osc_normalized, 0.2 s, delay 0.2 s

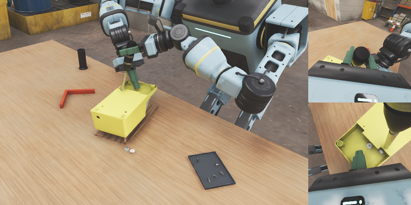R 461 -138 109, 10 55 -83, 99 -16 1, 0. L 515 -133 271, 57 -77 -29, -81 -58 -5, 32. Base. Camera 1160 668 656, -61 -61 -51, -71 70 0

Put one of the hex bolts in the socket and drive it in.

[0.000, 0.000, 0.000, 0.000, 0.000, 0.000, 1.00, 0.000, 0.000, 0.000, 0.000, 0.000, 0.000, 0.99, 0.000, 0.000, 0.000]
